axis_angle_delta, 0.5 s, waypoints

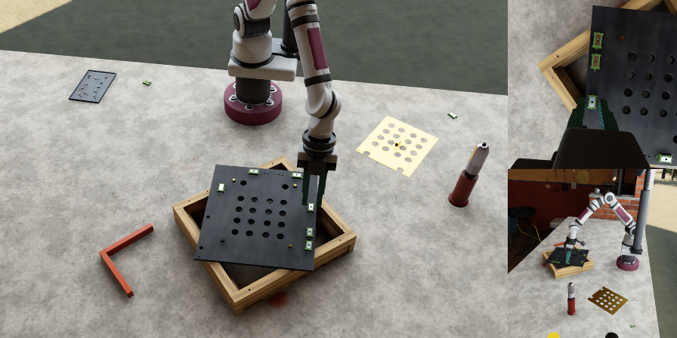R 413 195 98, 19 1 -98, 3 -100 0, 20. Camera 1135 170 966, -67 -10 -73, -15 99 0

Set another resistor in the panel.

position: -0.5 1.5 3.2; rotation: -0.08 0.59 0.81 1.3
